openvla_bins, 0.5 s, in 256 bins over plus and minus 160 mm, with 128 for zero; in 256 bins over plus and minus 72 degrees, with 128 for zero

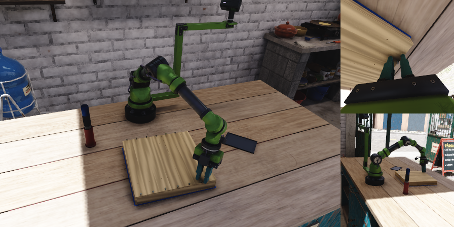R 120 237 914, -16 91 38, 85 32 -41, 21. Camera 751, 5 -84 -55

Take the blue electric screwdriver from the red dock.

128 121 124 128 128 128 38
